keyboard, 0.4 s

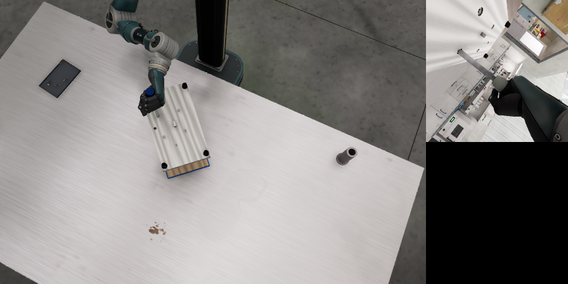R -233 1023 429, -77 8 -63, 63 13 -76, 0, tips 35 64 102, 20 38 67, 6 37 67, -10 33 63, -22 31 60. Base. Camera 1310, 1 95 31, 100 -1 0

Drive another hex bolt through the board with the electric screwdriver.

> r22 w1
